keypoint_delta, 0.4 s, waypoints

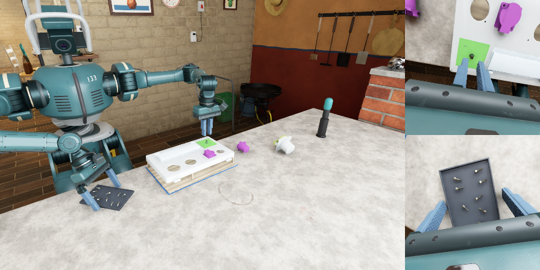R -326 514 617, 41 90 -11, -25 -1 -97, 109. L 13 419 903, -2 100 -2, -82 -3 -57, 18. Base. Camera 530, 0 43 90, 100 1 0

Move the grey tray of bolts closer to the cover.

R495492503498500507498500497 L500500500500501500500501501 B500500500
